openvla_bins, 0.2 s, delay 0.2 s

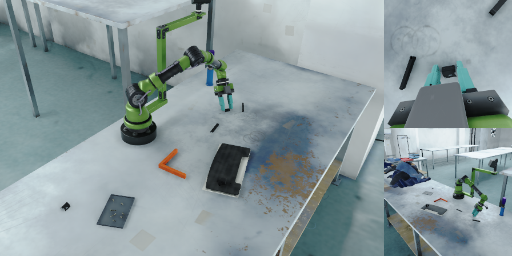R 187 -110 1912, 18 97 14, -91 22 -35, 38. Camera 1005, 3 -82 -56

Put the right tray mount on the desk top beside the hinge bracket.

128 128 128 128 128 128 0
